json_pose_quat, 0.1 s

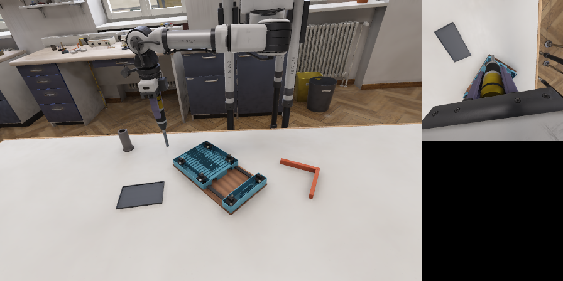R 607 -395 227, 0 0 -100, -100 0 0, 34. Base. Camera 1264 -155 573, -81 -9 -58, -5 100 -8
{"arm": {"position": [0.607, -0.395, 0.227], "rotation": [0.001, -0.706, 0.708, -0.001], "gripper": 0.034}, "base": [0.000, 0.000, 0.000]}

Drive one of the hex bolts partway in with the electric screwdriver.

{"arm": {"position": [0.622, -0.358, 0.218], "rotation": [0.001, -0.604, 0.797, -0.001], "gripper": 0.024}}
